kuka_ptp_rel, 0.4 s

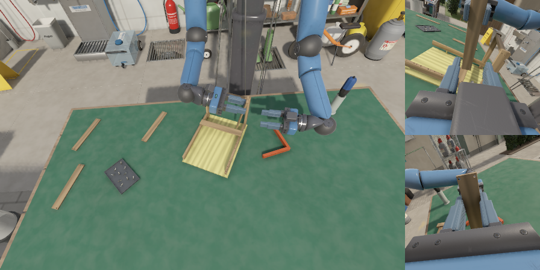R joints -7 9 79 83 -82 98, 487 55 248, 1 99 -13, 99 -3 -17, 29. L joints 21 15 52 80 -108 -104, 466 143 174, 0 -100 -4, -98 -1 18, 44. Torso joints 775. Base. Camera 1017 67 802, -55 -19 -81, -24 97 -6

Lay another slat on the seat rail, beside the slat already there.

R: PTP_REL {A1 -2.30, A2 1.76, A3 6.15, A4 -25.21, A5 -3.11, A6 10.99}
R: GRIP(0.0)
L: PTP_REL {A1 3.99, A2 -7.36, A3 27.92, A4 -14.31, A5 3.34, A6 18.45}
